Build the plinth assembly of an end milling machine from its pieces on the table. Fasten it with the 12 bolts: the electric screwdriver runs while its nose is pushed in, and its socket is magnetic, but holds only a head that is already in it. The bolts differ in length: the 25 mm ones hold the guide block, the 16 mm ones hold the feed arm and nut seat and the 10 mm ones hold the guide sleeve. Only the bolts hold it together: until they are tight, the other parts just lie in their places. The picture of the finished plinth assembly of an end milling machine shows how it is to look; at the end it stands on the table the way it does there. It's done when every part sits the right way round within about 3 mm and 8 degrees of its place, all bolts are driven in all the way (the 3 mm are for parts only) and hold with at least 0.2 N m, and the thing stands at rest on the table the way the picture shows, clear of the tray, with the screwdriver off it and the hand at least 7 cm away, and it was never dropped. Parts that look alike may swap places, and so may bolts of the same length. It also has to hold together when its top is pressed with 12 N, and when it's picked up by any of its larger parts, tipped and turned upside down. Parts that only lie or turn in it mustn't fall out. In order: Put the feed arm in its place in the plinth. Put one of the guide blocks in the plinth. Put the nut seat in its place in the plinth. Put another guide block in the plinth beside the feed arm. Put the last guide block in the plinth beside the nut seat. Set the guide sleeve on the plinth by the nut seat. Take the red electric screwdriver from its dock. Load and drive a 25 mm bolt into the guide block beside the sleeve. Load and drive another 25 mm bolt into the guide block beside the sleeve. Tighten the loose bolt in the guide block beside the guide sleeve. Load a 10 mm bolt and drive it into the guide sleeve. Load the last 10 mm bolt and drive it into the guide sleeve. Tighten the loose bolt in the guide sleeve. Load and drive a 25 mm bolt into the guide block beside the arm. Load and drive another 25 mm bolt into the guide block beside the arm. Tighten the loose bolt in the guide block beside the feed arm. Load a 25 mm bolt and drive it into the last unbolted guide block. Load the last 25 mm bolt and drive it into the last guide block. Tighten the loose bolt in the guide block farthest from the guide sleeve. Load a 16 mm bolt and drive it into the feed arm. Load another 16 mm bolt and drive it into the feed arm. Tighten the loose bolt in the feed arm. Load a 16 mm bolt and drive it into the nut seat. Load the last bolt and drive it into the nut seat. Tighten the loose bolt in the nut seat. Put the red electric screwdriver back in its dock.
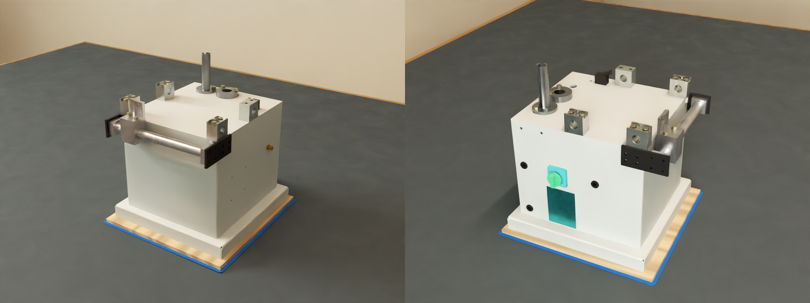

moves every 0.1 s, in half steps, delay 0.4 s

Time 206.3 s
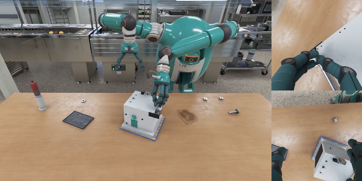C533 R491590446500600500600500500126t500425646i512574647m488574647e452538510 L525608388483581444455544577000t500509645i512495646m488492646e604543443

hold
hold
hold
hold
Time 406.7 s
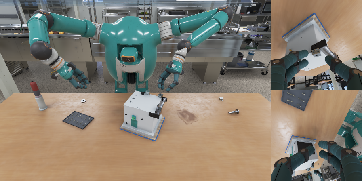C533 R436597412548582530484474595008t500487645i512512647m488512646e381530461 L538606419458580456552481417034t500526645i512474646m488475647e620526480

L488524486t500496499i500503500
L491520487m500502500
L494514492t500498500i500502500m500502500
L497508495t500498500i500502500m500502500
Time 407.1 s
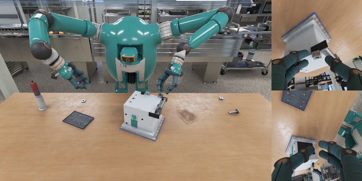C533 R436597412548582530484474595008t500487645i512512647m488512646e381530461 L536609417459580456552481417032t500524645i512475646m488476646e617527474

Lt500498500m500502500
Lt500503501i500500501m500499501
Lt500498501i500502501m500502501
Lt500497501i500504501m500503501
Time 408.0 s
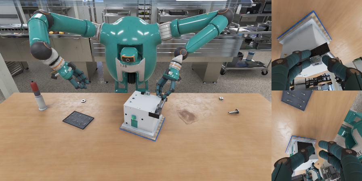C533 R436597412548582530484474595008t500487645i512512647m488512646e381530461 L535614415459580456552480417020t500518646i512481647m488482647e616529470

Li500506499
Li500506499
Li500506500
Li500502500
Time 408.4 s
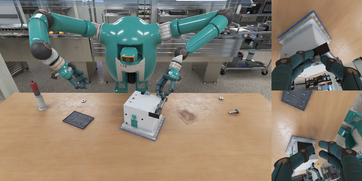C533 R436597412548582530484474595008t500487645i512512647m488512646e381530461 L535614415459580455552480417015t500517646i512488647m488483647e616529470

Lt500495498i500500499m500504498
Lt500494498i500500499m500505498
Lt500494498
Li500501500m500505499
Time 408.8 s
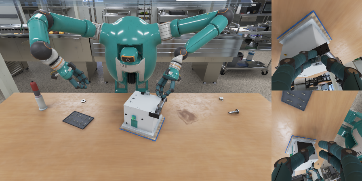C533 R436597412548582530484474595008t500487645i512512647m488512646e381530461 L535614415459580455552480417012t500517646i512494647m488483647e616529470

Lt500496499
hold
Li500501499m500506498
hold
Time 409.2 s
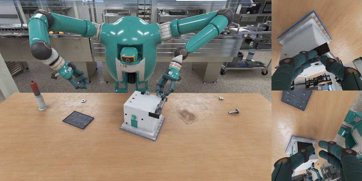C533 R436597412548582530484474595008t500487645i512512647m488512646e381530461 L535614415459580456552480417010t500515645i512493646m488483647e616529470

hold
hold
hold
hold
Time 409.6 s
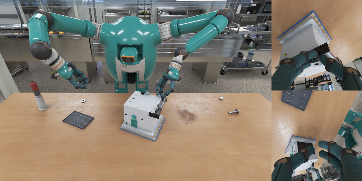C533 R436597412548582530484474595008t500487645i512512647m488512646e381530461 L535614415459580456552480417010t500515645i512494646m488483647e616529470

Lm500506498
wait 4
Li500499501
hold
hold
hold
Li500502499
hold
hold
hold
Li500500501
hold
Li500499500
Li500500499
hold
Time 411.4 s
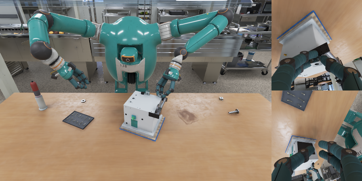C533 R436597412548582530484474595008t500487645i512512647m488512646e381530461 L535614415459580456552480417010t500515645i512494645m488483647e616529470

hold
hold
hold
hold
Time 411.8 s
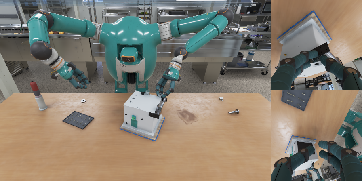C533 R436597412548582530484474595008t500487645i512512647m488512646e381530461 L535614415459580456552480417010t500515645i512494646m488483647e616529470

hold
hold
hold
hold
Li500501500
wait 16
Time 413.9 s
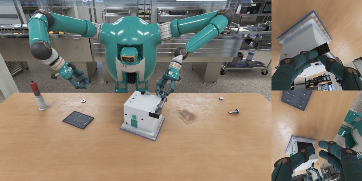C533 R436597412548582530484474595008t500487645i512512647m488512646e381530461 L535614415459580456552480417009t500515645i512495645m488483647e616529470

hold
hold
hold
hold
hold
Li500501499
hold
hold
hold
hold
Li500500501
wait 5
Li500500499
hold
hold
hold
hold
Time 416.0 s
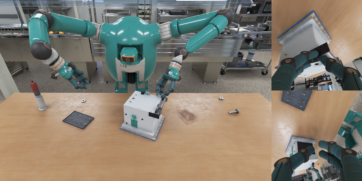C533 R436597412548582530484474595008t500487645i512512647m488512646e381530461 L535614415459580456552480417009t500515645i512495645m488483647e616529470

hold
hold
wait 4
Lt500497499i500500501
hold
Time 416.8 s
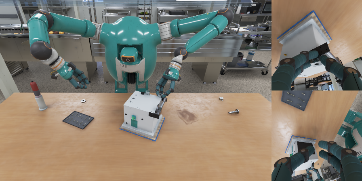C533 R436597412548582530484474595008t500487645i512512647m488512646e381530461 L535614415459580456552480417009t500515645i512495645m488483647e616529470

hold
hold
hold
hold
hold
Li500501499
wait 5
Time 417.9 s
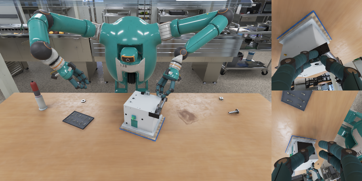C533 R436597412548582530484474595008t500487645i512512647m488512646e381530461 L535614415459580456552480417009t500516645i512495645m488483647e616529470

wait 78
Lm500505499
hold
hold
hold
hold
hold
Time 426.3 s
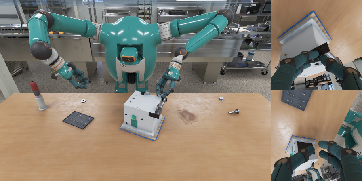C533 R436597412548582530484474595008t500487645i512512647m488512646e381530461 L535614415459580456552480417009t500516645i512496645m488483647e616529470

hold
hold
hold
hold
Lm500506498
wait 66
L500494500
L499486503
L501474502505500497500i500499501
L500464500511502491500
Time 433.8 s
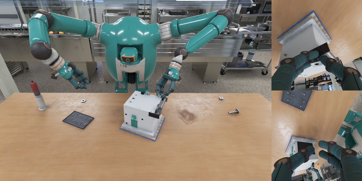C533 R436597412548582530484474595008t500487645i512512647m488512646e381530461 L535614415459580456552480417009t500516645i512496645m488483647e616529470

L502462499519506482500
L501470502530510473500e468472471
L501478504538512467500
L501484504547510459500
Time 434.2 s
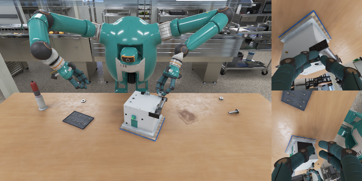C533 R436597412548582530484474595008t500487645i512512647m488512646e381530461 L535608415461582459551481416010t500516645i512495645m488483647e615525471

L498484501555508449500
L494482499562502442500
L491486494564492438500
L489492488561482440500
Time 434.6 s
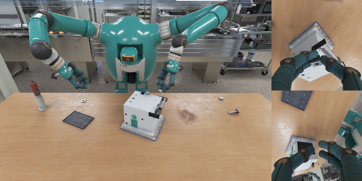C533 R436597412548582530484474595008t500487645i512512647m488512646e381530461 L536604416481597485541494409010t500516645i512495646m488483647e605518462

L488498482557472445500
L487504477552464456500e372564439
L488514472544460468500
L491522472536464478500
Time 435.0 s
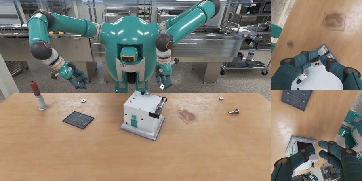C533 R436597412548582530484474595008t500487645i512512647m488512646e381530461 L535600416522592531548517414009t500516645i512495646m488483647e575517442

L495534482523474487500
L497540492511486495500
L501532497
L500520500
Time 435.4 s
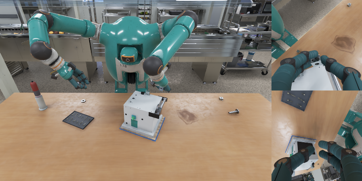C533 R436597412548583530484474595008t500487645i512512647m488512646e381530461 L533602412529568567574528438009t500516645i512495646m488484647e553534431

L501510497
L502504499499500498500
hold
L500500500
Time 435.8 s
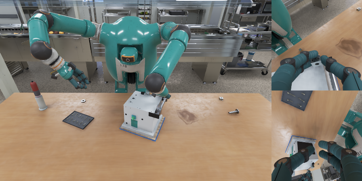C533 R436597412548583530484474595008t500487645i512512647m488512646e381530461 L532608411527564572578530445009t500516645i512495646m488484647e550542429

hold
hold
hold
hold
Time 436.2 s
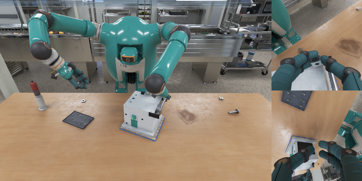C533 R436597412548582530484474595008t500487645i512512647m488512646e381530461 L532609411527564572578529445009t500516645i512495646m488484647e550543429

hold
hold
hold
hold
hold
hold
hold
hold
hold
hold
hold
hold
hold
hold
hold
hold
hold
hold
hold
hold
hold
hold
hold
hold
hold
hold
Lm500506498
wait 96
L501502502503500501500
L501506502
L498508501503500501500
L498506501503500501500
L500504500
hold
L500502500
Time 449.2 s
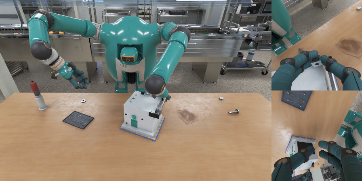C533 R436597412548582530484474595008t500487645i512512647m488512646e381530461 L532610411527563572578530445009t500516645i512495646m488484647e550544429

hold
hold
hold
hold
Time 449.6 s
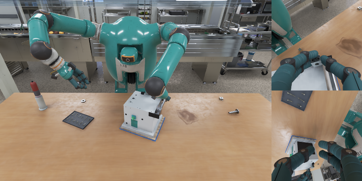C533 R436597412548582530484474595008t500487645i512512647m488512646e381530461 L532610411527563573578531445009t500516645i512495646m488484647e549545429

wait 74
L501502502
hold
hold
hold
L500502500
hold
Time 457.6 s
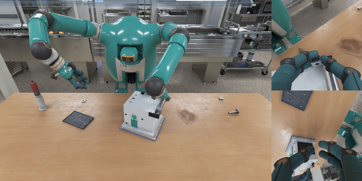C533 R436597412548582530484474595008t500487645i512512647m488512646e381530461 L532611411527563573578531445009t500516645i512495646m488484647e550545429

hold
hold
hold
hold
Li500501500
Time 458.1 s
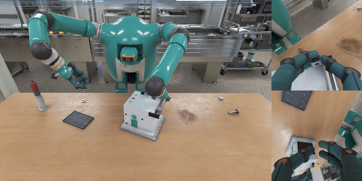C533 R436597412548582530484474595008t500487645i512512647m488512646e381530461 L532611411527563573578531445009t500516645i512495646m488484647e550545429

hold
Lm500505498
Lt500499500m500502500
Lt500501500i500499500m500499500
Lt500502500i500497500m500498500
Lt500503500i500496500m500497500
Lt500504500i500495500m500496500
Lt500508500i500483501m500492500
Lt500506500i500483501m500496500
Li500488501
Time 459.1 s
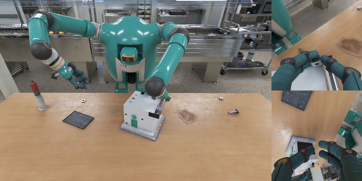C533 R436597412548582530484474595008t500487645i512512647m488512646e381530461 L532611411527563573578531445012t500517646i512494645m488482647e550545429

hold
hold
hold
hold
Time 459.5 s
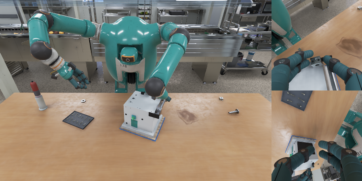C533 R436597412548582530484474595008t500487645i512512647m488512646e381530461 L532611411527563573578531445029t500524646i512479646m488476647e550545429

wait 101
R499500498498502501500
R495502496497504502500
R490502492498508504500
R485502488494512506500
R480502485491514508500
R476504482490518507500
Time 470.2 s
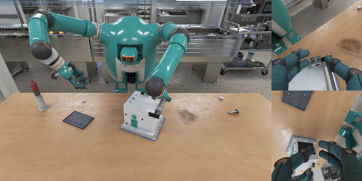C533 R436597411548583529485475596008t500487645i512512647m488512646e380530461 L532611411527563573578531445031t500525646i512477647m488477647e550545429

R473504477488522508500e487484521
R467502476487526509500
R465498473484528508500
R458500470481532508500
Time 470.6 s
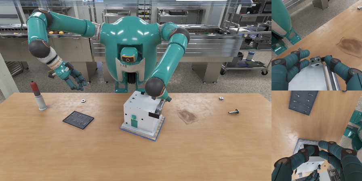C533 R432598408546586521494479598008t500487645i512512647m488512646e379529463 L532611411527563573578531445031t500525646i512477647m488477647e550545429

R454496468480534506500e479484533
R452494467479536504500
R452488467477538501500
R451492470474540498500e471494543
